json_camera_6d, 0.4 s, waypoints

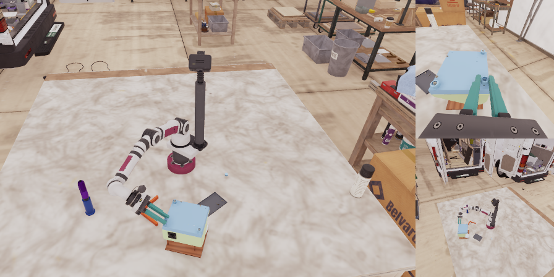R -179 335 1277, 81 57 13, -30 60 -74, 18. Camera 1292, 3 -78 -63
{"arm": {"position": [-0.179, 0.335, 1.277], "rotation": [0.501, -0.565, -0.656, -0.299, 0.598, -0.743], "gripper": 0.018}}

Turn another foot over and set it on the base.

{"arm": {"position": [-0.179, 0.338, 1.280], "rotation": [0.502, -0.564, -0.656, -0.299, 0.598, -0.744], "gripper": 0.010}}
